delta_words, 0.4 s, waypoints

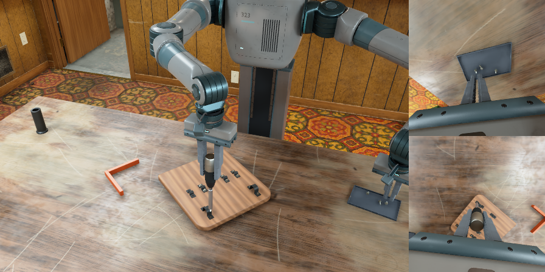R 8 655 770, 0 100 0, -89 0 45, 31. L 580 825 848, 19 95 25, -79 -1 61, 7. Base. Camera 857, -1 57 82, 100 1 0

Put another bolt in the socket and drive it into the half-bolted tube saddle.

R down 20 near 1 tipaway 0 close 9 L down 12 near 1 open 1 B500500500
